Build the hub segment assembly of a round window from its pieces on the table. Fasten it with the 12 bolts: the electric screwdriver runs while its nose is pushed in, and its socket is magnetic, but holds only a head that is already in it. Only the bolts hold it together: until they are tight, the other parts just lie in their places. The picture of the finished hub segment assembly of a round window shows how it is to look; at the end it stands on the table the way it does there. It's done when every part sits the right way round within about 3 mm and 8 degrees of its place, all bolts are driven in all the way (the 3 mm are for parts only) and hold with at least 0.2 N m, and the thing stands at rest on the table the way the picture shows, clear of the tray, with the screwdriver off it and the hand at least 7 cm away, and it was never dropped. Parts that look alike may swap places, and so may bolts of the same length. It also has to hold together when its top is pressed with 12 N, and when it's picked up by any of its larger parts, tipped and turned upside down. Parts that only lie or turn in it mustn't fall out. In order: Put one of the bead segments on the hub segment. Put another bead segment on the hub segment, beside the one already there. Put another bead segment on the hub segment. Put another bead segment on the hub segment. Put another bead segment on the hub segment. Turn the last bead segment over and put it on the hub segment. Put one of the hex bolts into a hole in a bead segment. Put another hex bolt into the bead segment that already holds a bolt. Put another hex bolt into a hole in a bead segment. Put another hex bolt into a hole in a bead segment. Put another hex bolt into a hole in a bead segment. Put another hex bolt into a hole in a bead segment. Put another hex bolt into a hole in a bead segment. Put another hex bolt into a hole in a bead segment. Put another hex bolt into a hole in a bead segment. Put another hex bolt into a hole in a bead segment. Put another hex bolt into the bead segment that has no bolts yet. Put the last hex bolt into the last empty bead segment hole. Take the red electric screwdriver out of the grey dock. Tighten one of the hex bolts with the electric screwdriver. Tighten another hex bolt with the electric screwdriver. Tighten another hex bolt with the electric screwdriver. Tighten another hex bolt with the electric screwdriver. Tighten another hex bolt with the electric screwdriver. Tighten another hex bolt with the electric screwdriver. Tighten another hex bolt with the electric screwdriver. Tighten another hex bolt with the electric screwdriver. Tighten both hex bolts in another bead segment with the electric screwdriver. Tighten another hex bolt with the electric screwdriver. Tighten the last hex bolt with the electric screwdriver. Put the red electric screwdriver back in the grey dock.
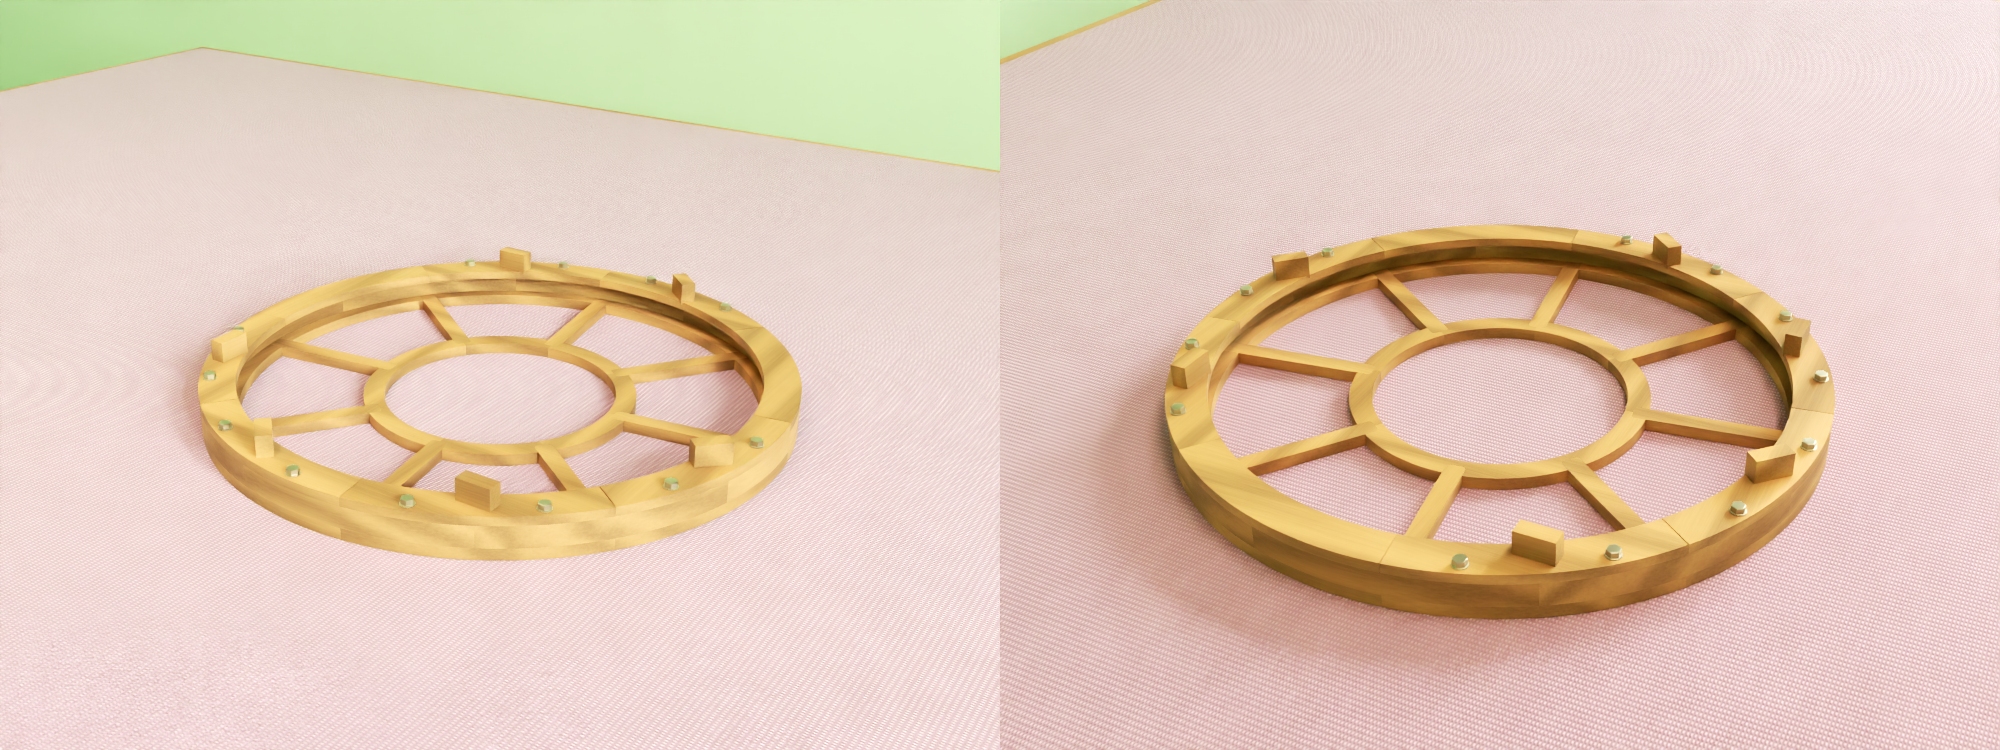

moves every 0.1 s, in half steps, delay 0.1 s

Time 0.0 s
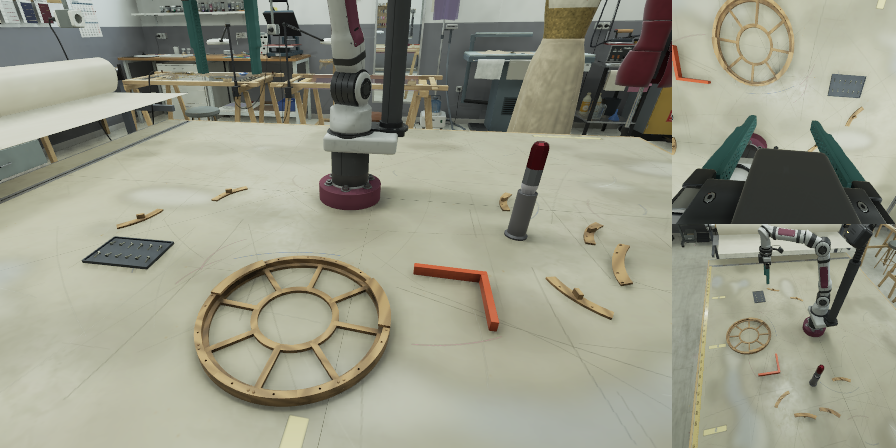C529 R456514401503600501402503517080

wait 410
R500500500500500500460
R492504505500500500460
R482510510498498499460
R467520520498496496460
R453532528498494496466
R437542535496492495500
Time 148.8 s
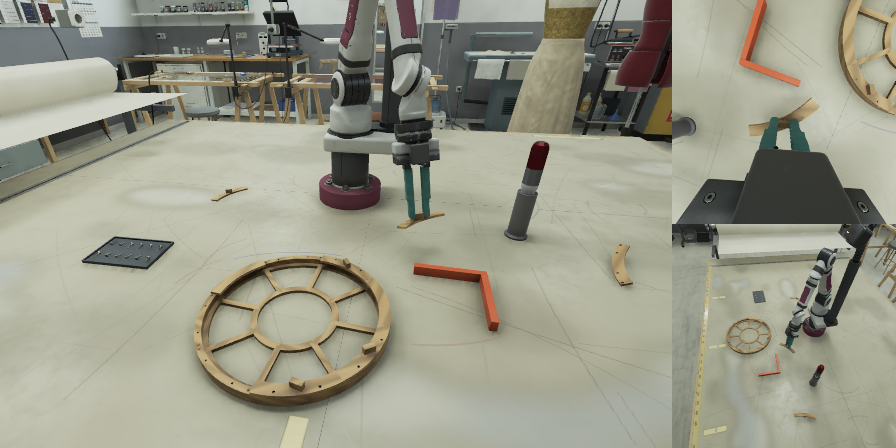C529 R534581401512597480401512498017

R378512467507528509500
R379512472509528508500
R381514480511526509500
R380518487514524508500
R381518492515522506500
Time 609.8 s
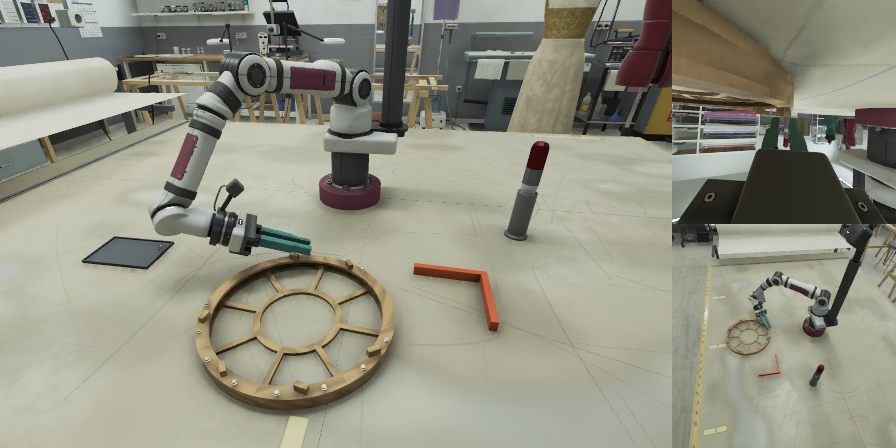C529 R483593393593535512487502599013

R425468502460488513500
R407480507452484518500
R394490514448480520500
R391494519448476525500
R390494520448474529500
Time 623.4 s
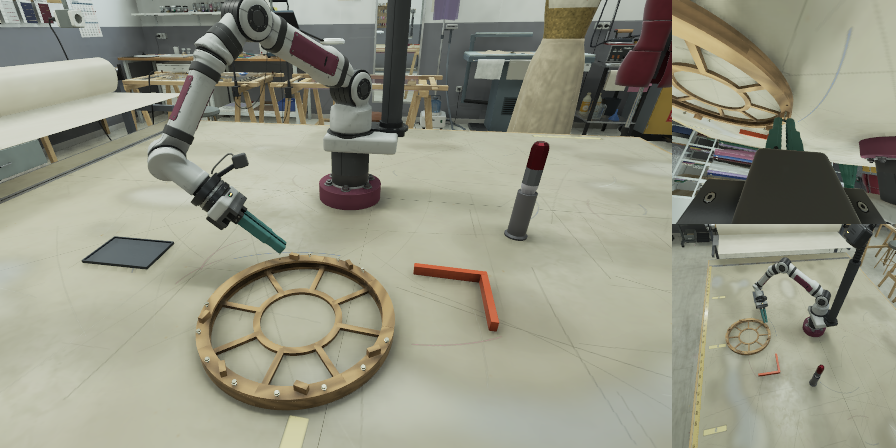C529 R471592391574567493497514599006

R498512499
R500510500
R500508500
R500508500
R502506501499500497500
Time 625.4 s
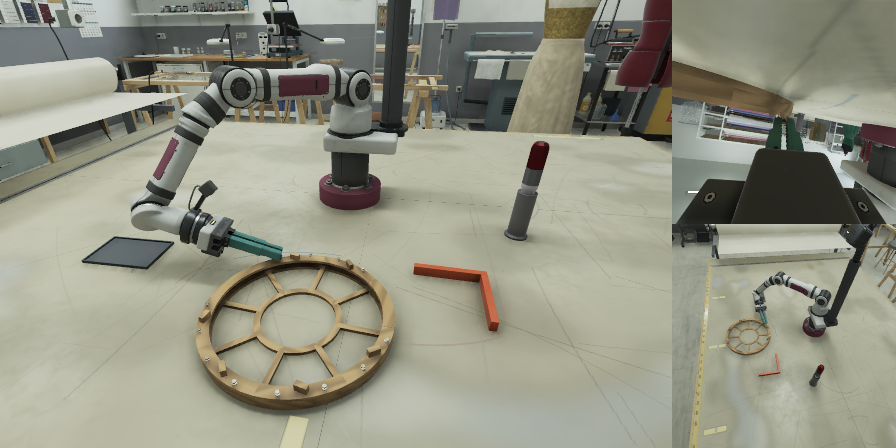C529 R469596392594532492503515599006

hold
hold
hold
hold
hold
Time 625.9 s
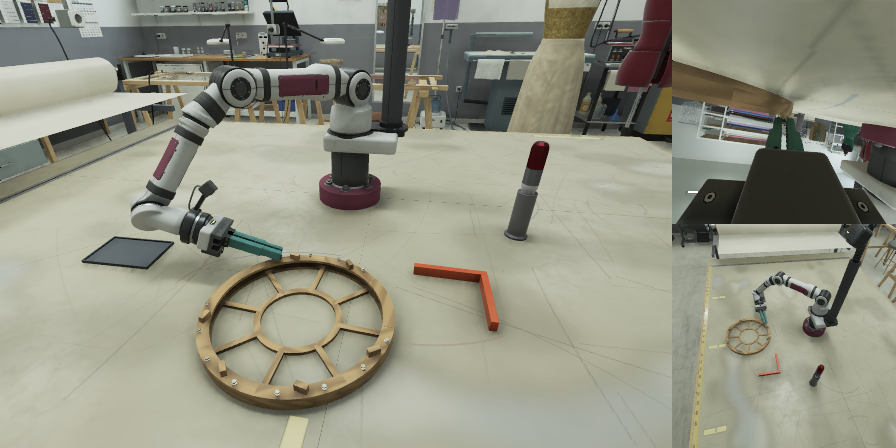C529 R469596392594532492503515599006

hold
hold
hold
hold
hold
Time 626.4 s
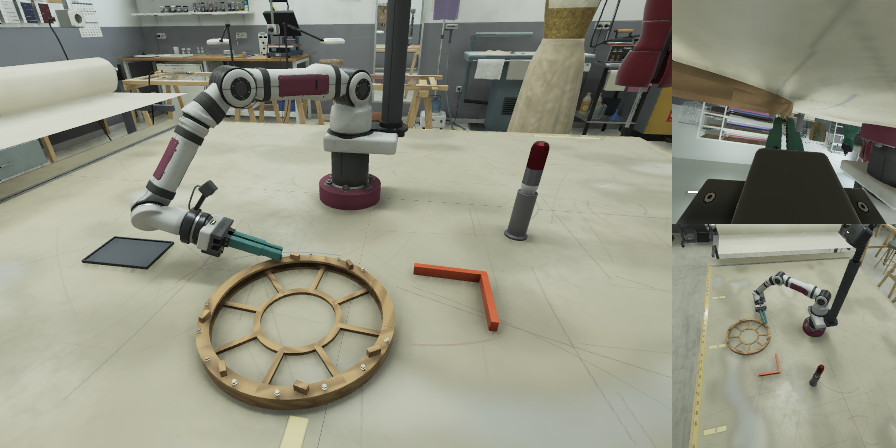C529 R469596392594532492503515599006

hold
hold
hold
hold
hold
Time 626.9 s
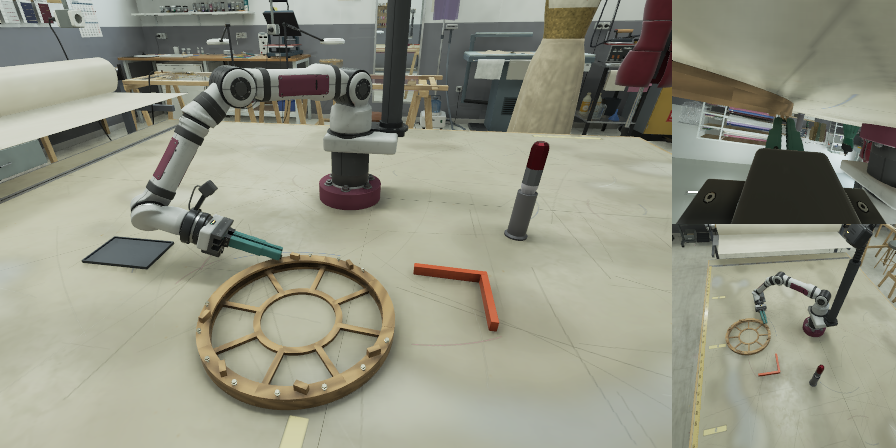C529 R469596392594532492503515599006

hold
hold
hold
hold
hold
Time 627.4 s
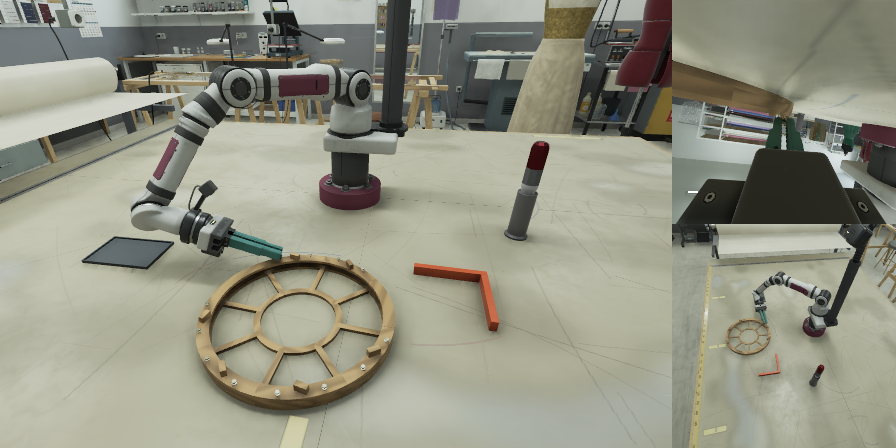C529 R469596392594532492503515599006

hold
hold
hold
hold
hold
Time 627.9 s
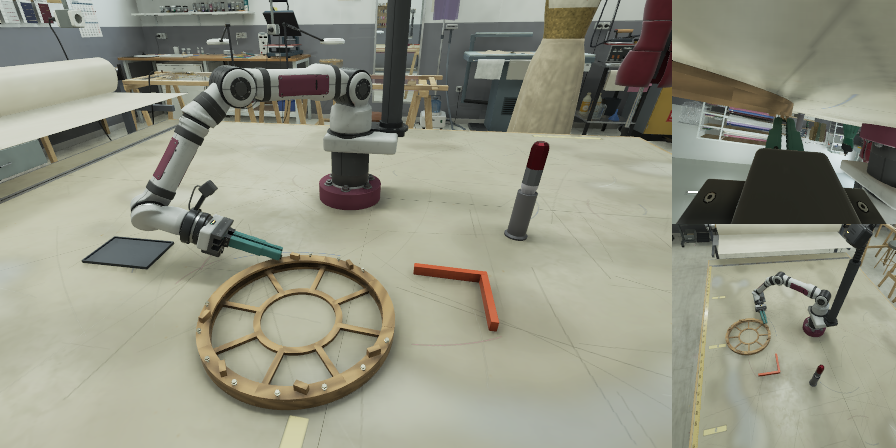C529 R469596392594532492503515599006

hold
hold
hold
R500500500500500500514
R500500500500500500508
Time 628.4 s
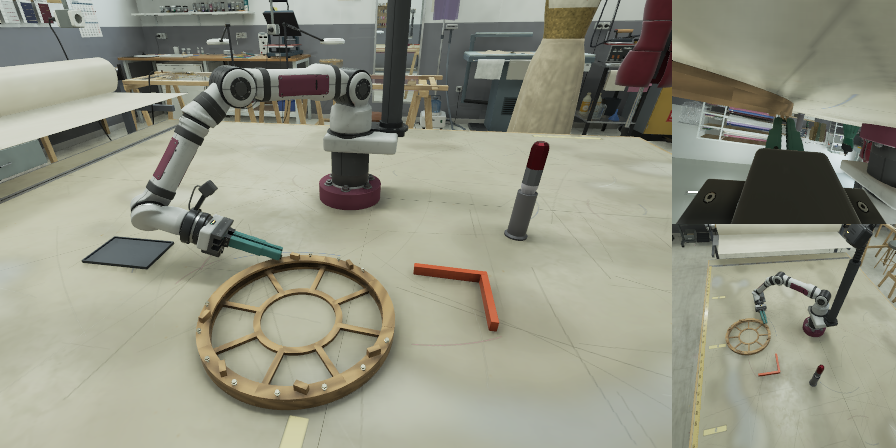C529 R469596392594532492503515599010

hold
hold
hold
hold
hold
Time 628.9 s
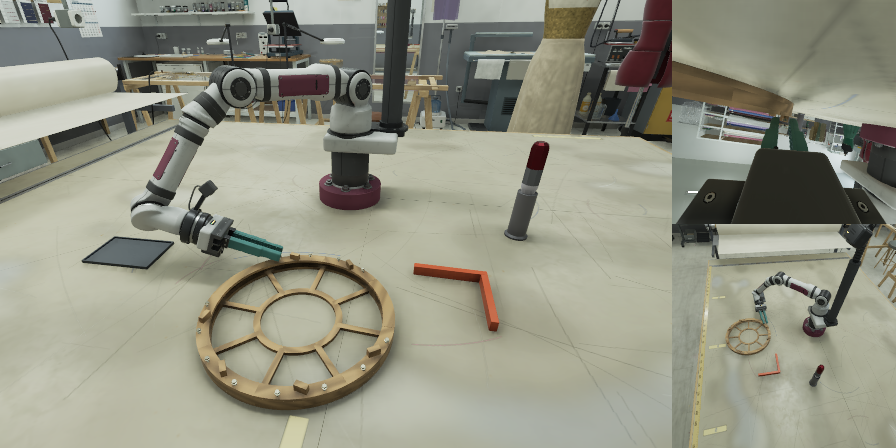C529 R469596392594532492503515599014

hold
hold
hold
hold
hold
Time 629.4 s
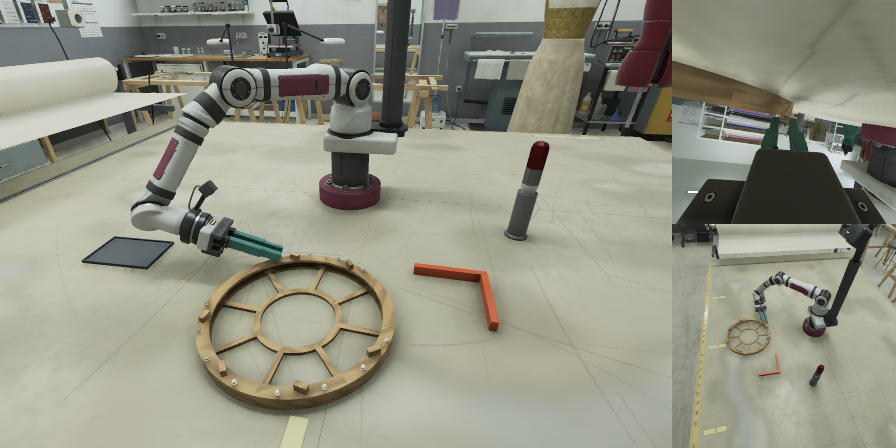C529 R469596392594532492503515599014

hold
hold
hold
hold
hold
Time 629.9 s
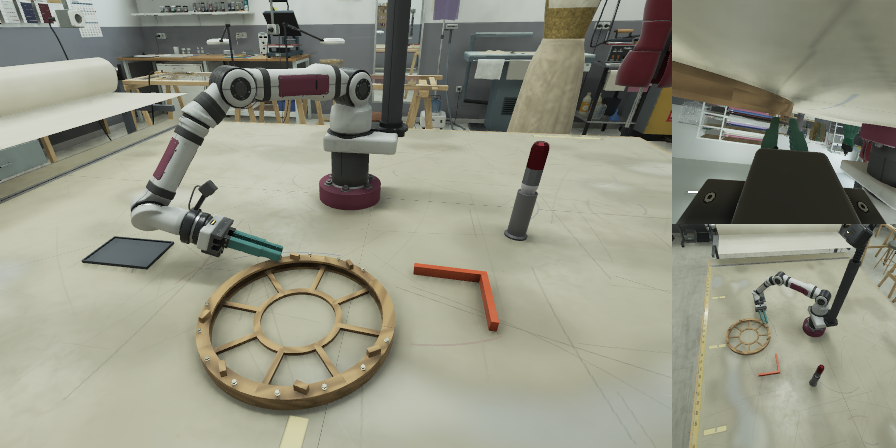C529 R469596392594532492503515599014

hold
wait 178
R500496500
R501490498
R507478500503498502500
R519466507506496506500
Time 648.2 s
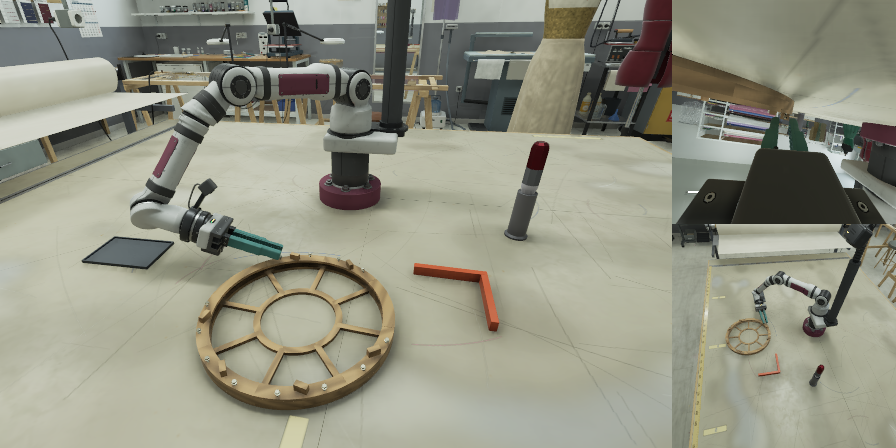C529 R470595391594532492503514599014

R537456513512492512536
R557452518519488516500
R574450521524484522500
R582454526526482527500
R587456526525480531500
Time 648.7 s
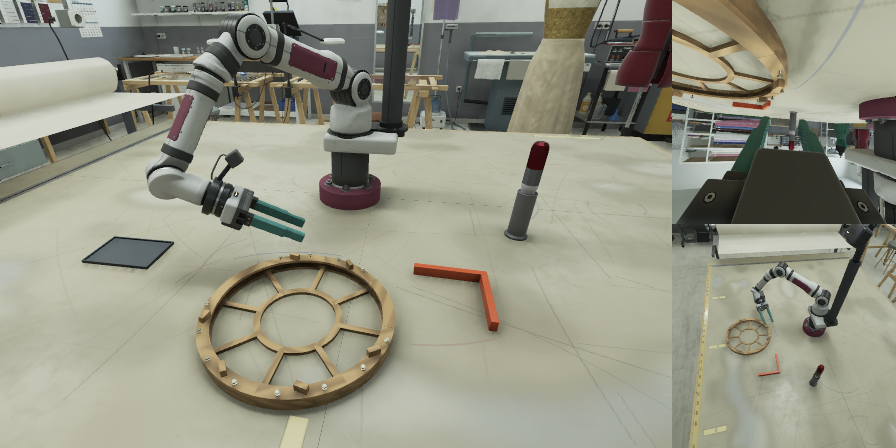C529 R483583395589546506494500600049

R589456527524478530500
R591456527523478532500
R593456528519476535500
R595454529515476537500
R595454529512476538500
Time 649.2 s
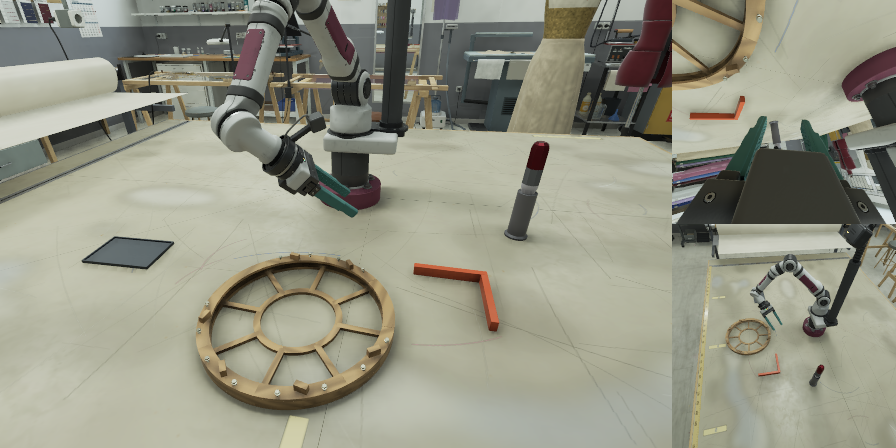C529 R506572402568567531479477595050

R591458527509478536500
R591464524506478536500
R590466521501478538500
R594462519496480537500
R596460518493482535500
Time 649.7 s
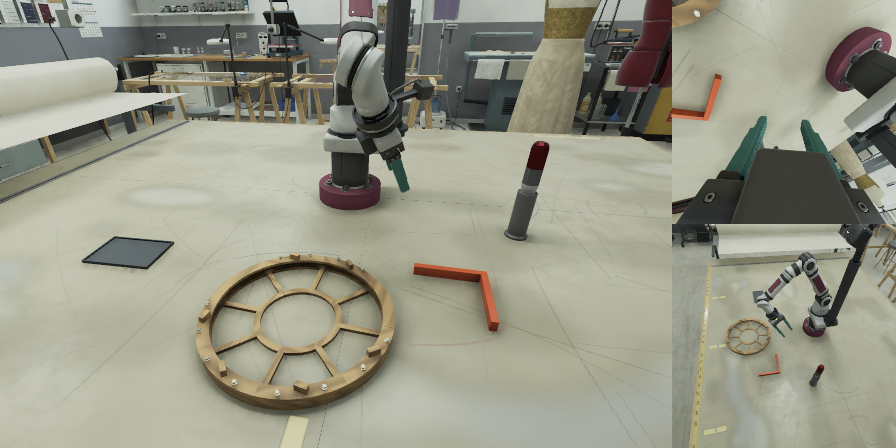C529 R529562408534583544471464589050

R600462516491482534500
R602468517487484534500
R601474518482486531500
R599478517478490529500
R602476517475492527500
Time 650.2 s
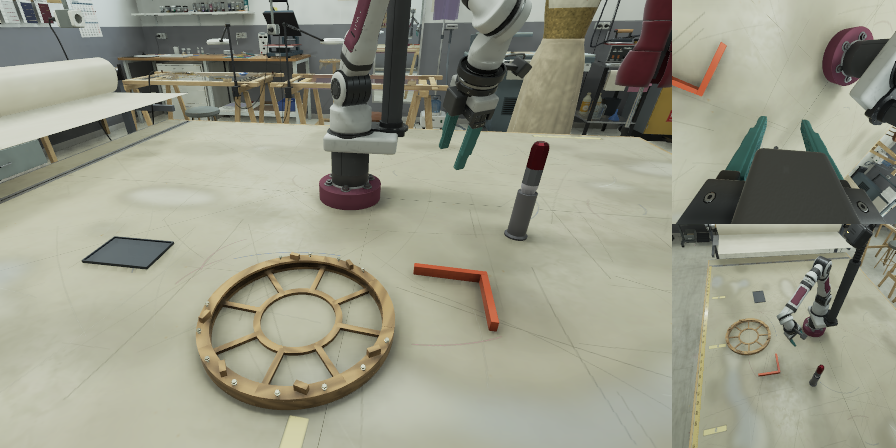C529 R557552412497594534470467589050

R604474518474494524500
R604476518471494522500
R605478516467498520500
R605478516465500516500
R599480513467500513500
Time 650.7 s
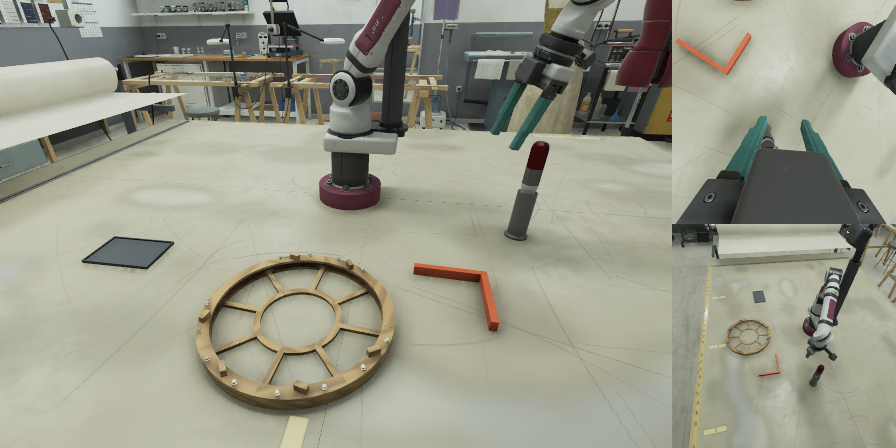C529 R583545416475597508472485595050

R587482510472502509500
R568486508476502505500
R548492505482502503500
R528498503
R512500500496500500500
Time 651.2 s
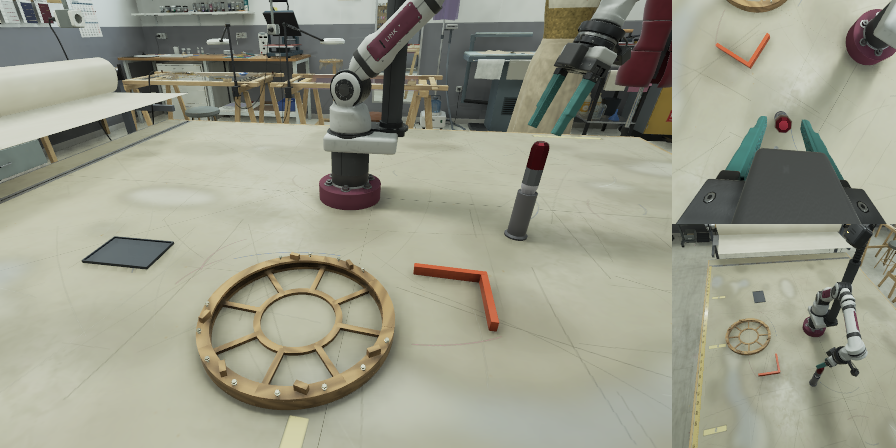C529 R598542418469595491473501596050

hold
hold
hold
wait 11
R500508500
R497518501
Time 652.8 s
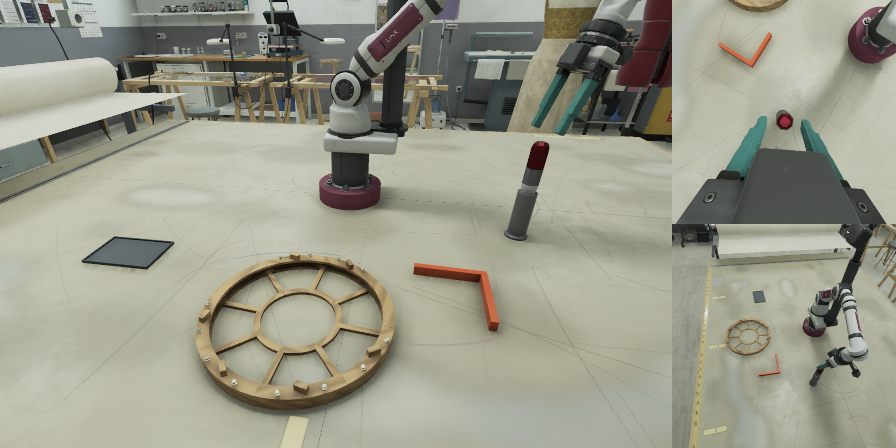C529 R599542418470595490473502596050

R495536501
R495552501
R498564503
R501568503
R499566502
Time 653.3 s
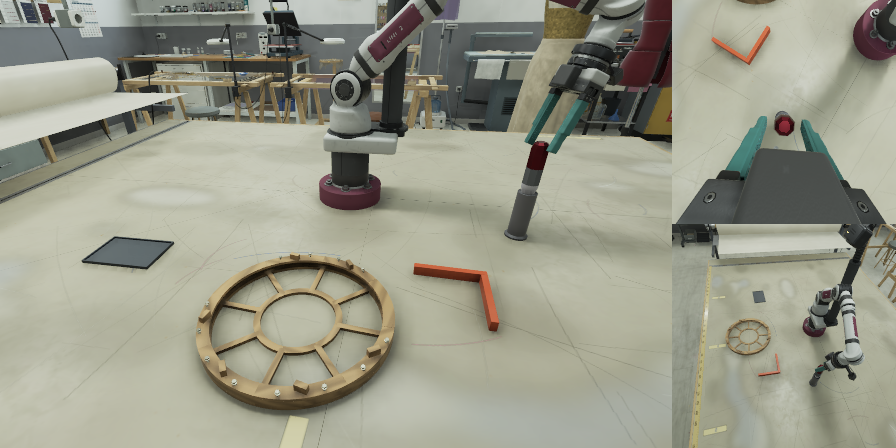C529 R598553419469595490473502596050

R497560498
R498546499
R498532499
R500516500
hold
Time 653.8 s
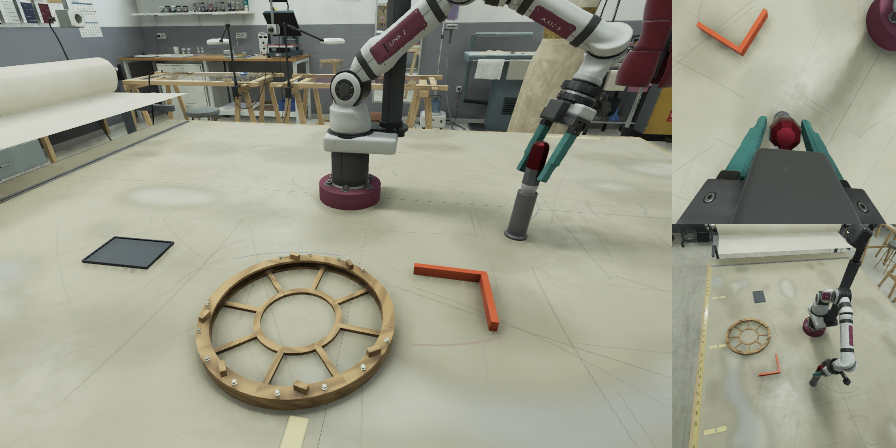C529 R598566419469595490473502596050

hold
R500498500500500500460
R500500500500500500460
R500500500500500500460
R500500500500500500465
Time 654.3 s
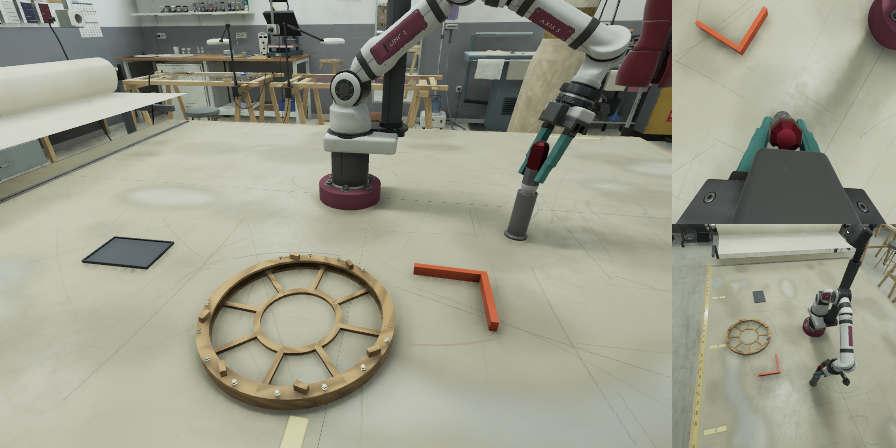C529 R598567419470595490473502596032

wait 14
R500496500
R500486500
R500466500
R500440500
R498420499
R498410499
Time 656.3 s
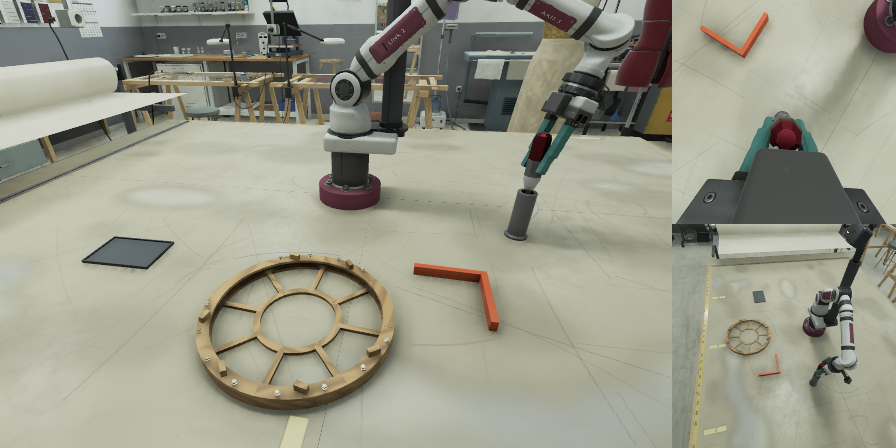C529 R598561419470595490473502596032

R498410499
R499412497500498500500
R493422491500494500500
R475440476499482502500
R456462457499468502500
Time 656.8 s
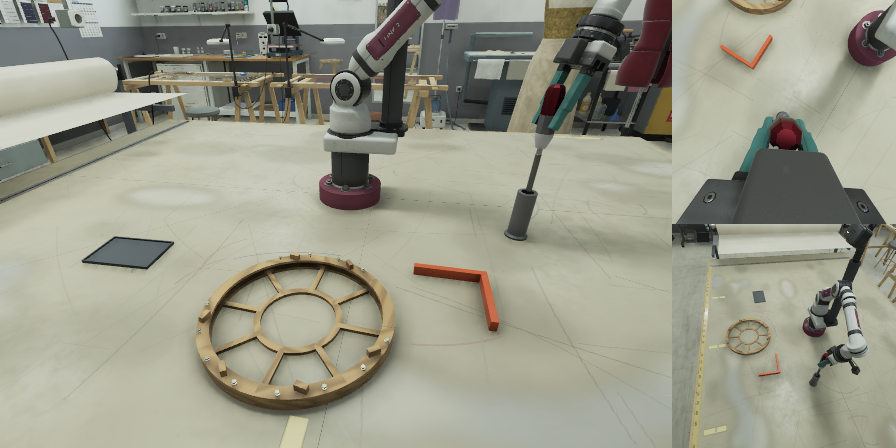C529 R597539418471595489471502596032

R433484441499454502500
R419498433501446503500
R411504431501444503500
R410506432500444500500
R410510437500446500500
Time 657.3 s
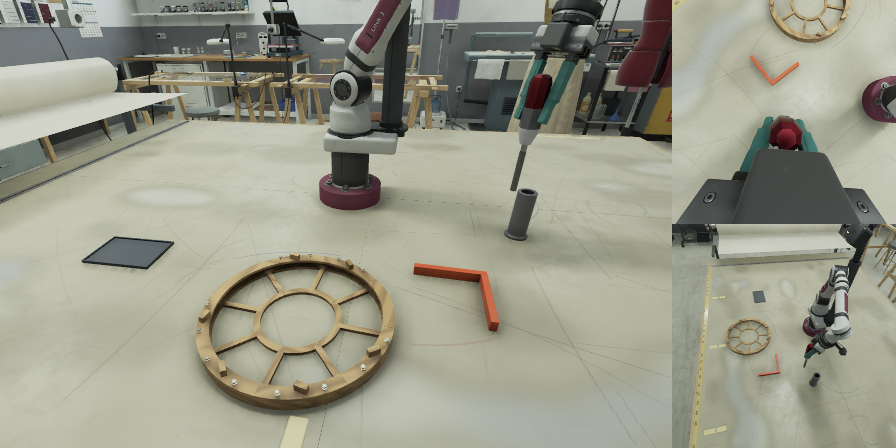C529 R580535403476595479437502578032

R408510443499448502500
R405514448499450502500
R400518449499452502500
R400526452499452502500
R401528459499452502500
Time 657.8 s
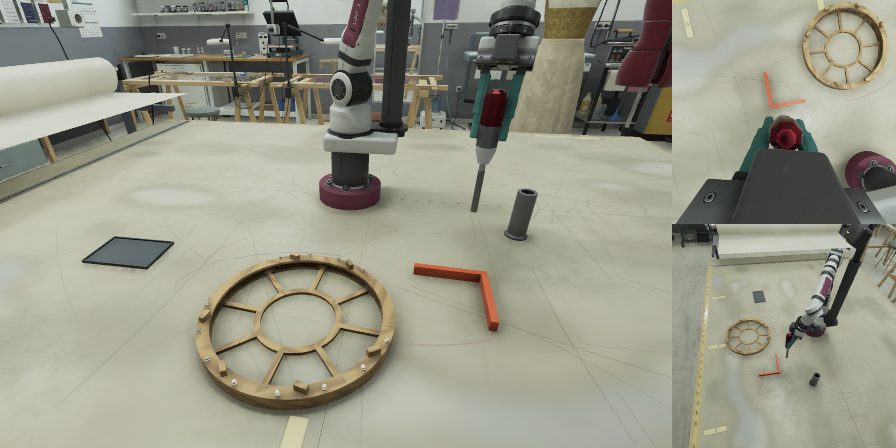C529 R557539388489595470409503542032

R402528469499452502500
R402526477499454502500
R409528481499456502500
R414530484499458502500
R417530490498460503500
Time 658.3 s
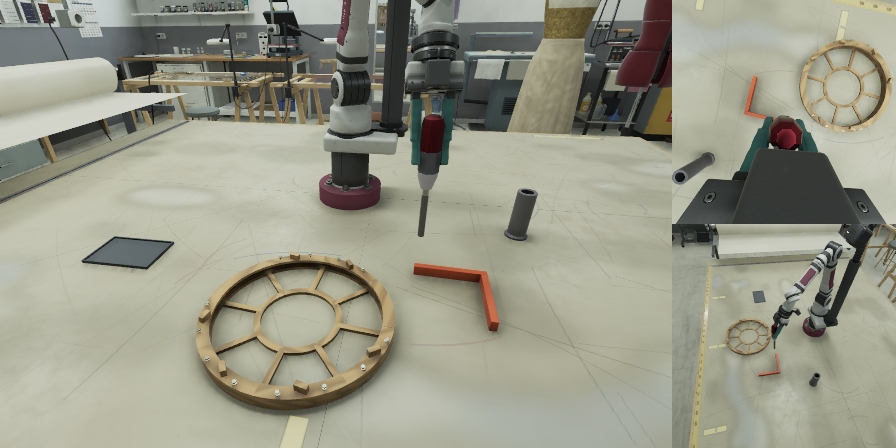C529 R533546381503595468400503501032

R420528494498464503500
R429528495499468502500
R439526496501472503500
R457520498501480503500
R474514496499490502500
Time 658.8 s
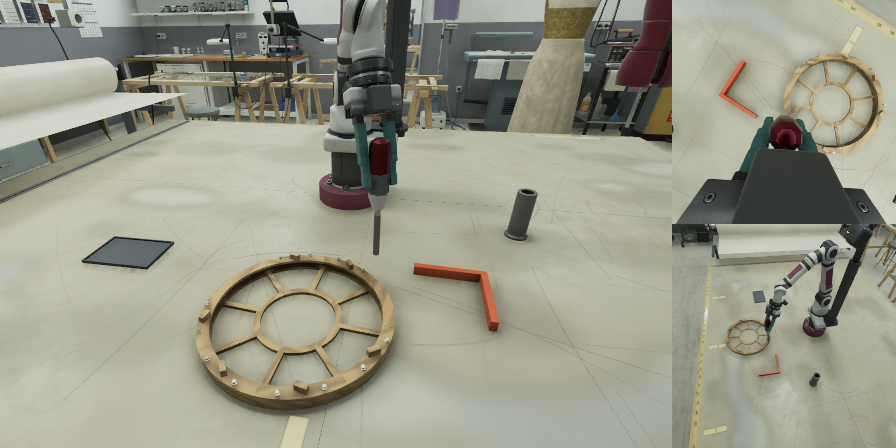C529 R515554379512595470405503470032

R488506497499496502500
hold
hold
hold
hold
